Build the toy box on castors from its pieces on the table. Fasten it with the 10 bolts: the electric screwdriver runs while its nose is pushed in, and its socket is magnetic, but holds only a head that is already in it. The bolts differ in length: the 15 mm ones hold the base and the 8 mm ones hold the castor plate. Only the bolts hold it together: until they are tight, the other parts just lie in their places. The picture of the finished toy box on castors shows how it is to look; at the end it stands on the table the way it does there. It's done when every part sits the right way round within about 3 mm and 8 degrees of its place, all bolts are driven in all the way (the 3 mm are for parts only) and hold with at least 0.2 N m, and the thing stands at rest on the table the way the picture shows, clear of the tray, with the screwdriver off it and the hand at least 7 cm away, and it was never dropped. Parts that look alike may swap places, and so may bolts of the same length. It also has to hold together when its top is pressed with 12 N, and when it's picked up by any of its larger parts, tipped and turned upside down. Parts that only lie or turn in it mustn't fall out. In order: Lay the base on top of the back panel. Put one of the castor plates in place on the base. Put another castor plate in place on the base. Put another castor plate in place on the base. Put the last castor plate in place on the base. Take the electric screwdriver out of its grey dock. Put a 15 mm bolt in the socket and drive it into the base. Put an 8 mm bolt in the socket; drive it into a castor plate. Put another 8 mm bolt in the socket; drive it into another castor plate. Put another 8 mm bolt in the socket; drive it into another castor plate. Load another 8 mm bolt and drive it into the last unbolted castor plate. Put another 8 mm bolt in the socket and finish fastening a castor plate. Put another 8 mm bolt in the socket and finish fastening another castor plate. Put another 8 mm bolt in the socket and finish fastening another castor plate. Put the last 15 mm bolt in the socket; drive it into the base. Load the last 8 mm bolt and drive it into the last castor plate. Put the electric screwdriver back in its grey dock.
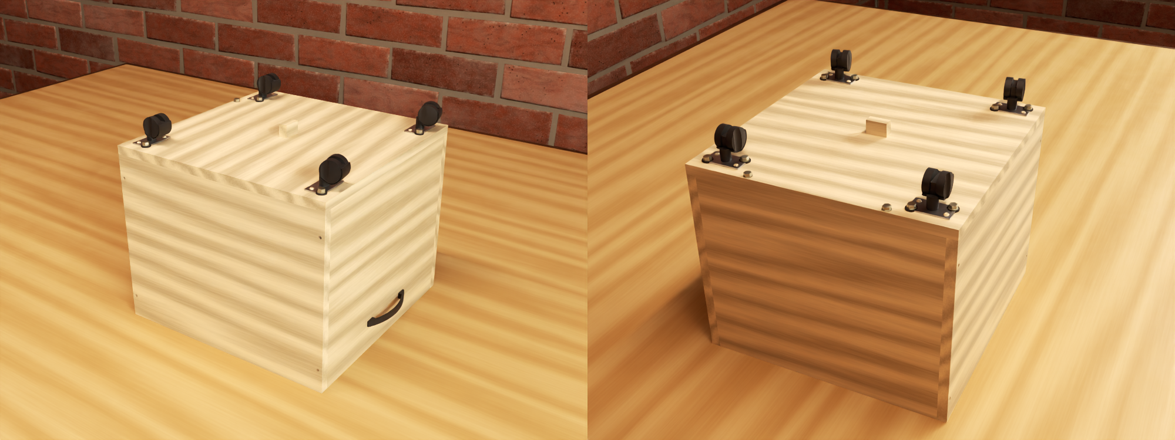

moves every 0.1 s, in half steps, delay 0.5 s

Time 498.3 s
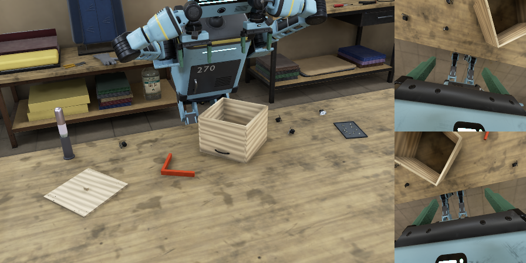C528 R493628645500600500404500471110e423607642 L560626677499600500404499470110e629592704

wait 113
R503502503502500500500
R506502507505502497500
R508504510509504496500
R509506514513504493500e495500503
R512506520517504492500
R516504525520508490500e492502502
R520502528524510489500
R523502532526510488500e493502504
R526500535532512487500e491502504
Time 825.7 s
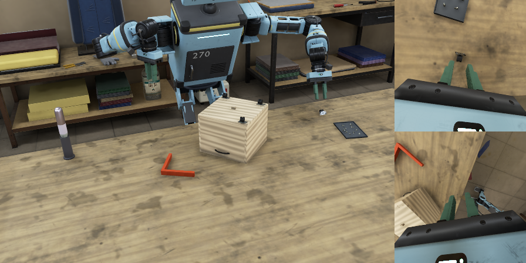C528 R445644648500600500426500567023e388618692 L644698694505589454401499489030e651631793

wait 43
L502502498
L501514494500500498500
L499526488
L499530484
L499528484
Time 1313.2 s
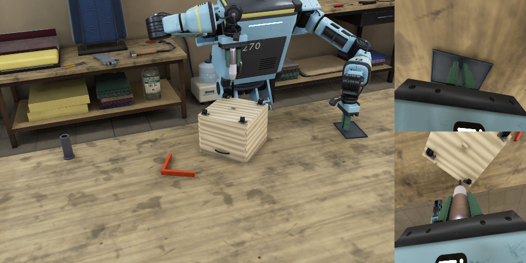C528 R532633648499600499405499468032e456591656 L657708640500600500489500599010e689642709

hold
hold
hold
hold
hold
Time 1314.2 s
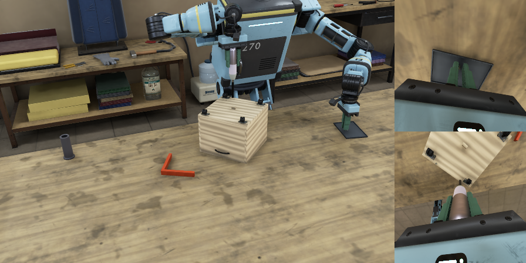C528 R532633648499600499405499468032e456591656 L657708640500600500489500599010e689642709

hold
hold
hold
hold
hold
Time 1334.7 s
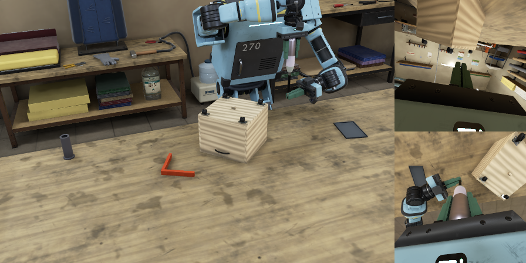C528 R588620628500600500405500469032e513580641 L587661627410516460541501409002e665672718

R500506500 L500498500
R500508500
R500510500
R500512500
R500512500
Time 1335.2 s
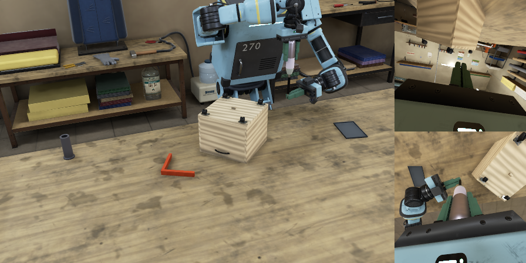C528 R588622628500600500405500469032e512581640 L587662627410516460541501409002e665672718

R500512500
R500510502
R500506500
R500500500
R500498500
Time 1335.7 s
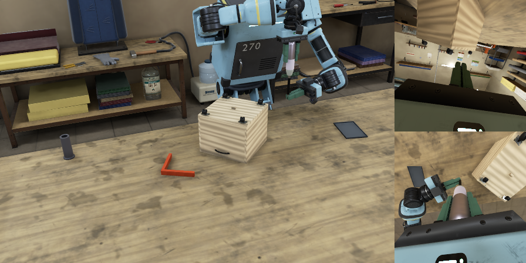C528 R588623628500600500405499469032e512581640 L587662627410517460541501409001e665672718

R500496500
R502498500
hold
hold
hold
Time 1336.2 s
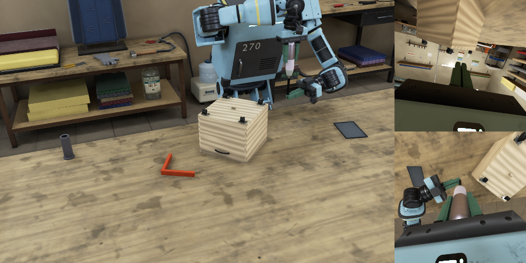C528 R587623628500600500405500469032e512581640 L587662627410517460541501409001e665672718

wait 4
R500500502 L500500500500500500514
L500500500500500500510
R500500500
hold
R500496500 L500502502
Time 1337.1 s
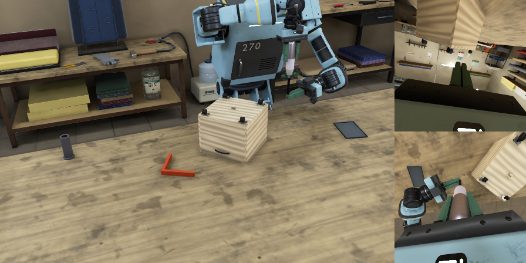C528 R587623628499600500405499469032e513581640 L587662627410516460541501409002e665672718

R500486500 L512502508
R498472498 L528504515500500498500
R480468504 L545496527504500481500
R456476515e456484505 L555482537511502457500
R430484525 L563468546516506439500e588412473
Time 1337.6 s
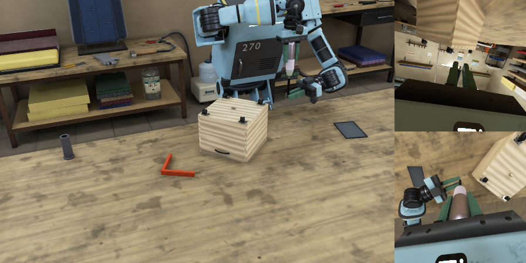C528 R587623628500600500405500469032e512581640 L587661627410516460541501409012e665672718

R410488529e410494509 L570462551518508429500
R399506534 L576476558525508423500e563406450
R402482537e399490524 L582442550519510424500
R400512538 L581470563527512425500e527408443
R405488536e405496534 L583442556523514428500
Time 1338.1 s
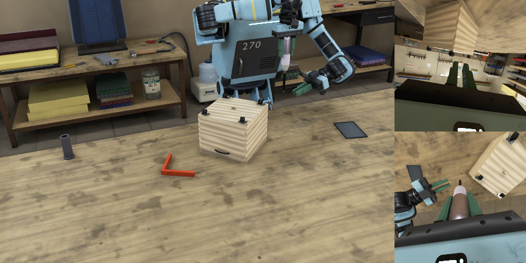C528 R579616630501600499405500468032e504578641 L599656635417542463539494408012e680659719

R401512535 L578472559529512433500e513406454
R401490533e404504547 L571448546520512441500e515382466
R398512532 L556478543523510452500e510412479
R404490529 L540462526513508467500e504416489
R414510526 L522486518510504481500
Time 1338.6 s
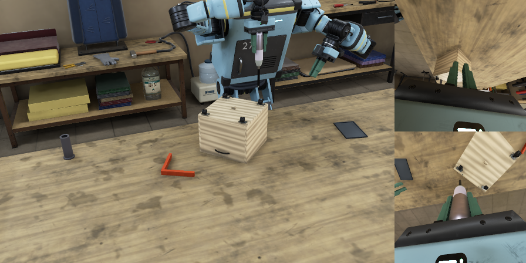C528 R552618640500600500405500469032e478582646 L620648651463592485525494403012e691633707

R429526521
R457532511
R482538504 L500500500
R496532501
R500522500
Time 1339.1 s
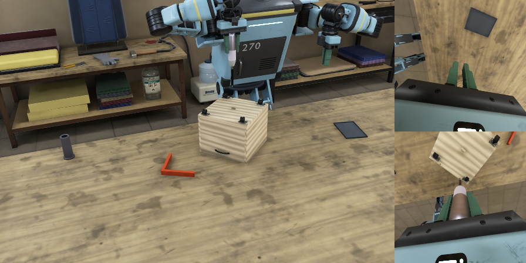C528 R526619648500600500405500469032e454587659 L634639660499600499516500401012e693610703

R498512500
R498506502
R500502502
R502502502
hold
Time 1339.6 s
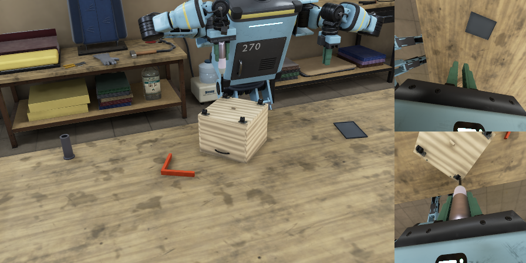C528 R521627649500600500405500469032e447593663 L634639660499600500516500401012e693610702

R500498500
hold
hold
hold
hold
